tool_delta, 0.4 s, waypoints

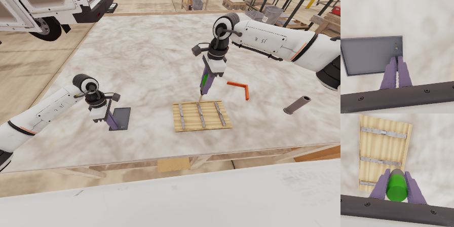R 167 396 425, -2 100 1, -9 -1 100, 37. L -293 531 284, 3 99 -13, 17 -13 -98, 6. Base. Camera 548, 0 82 57, 100 0 0

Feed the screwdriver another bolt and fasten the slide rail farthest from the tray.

R500499505501500500490 L500498496500500500499 B500500500
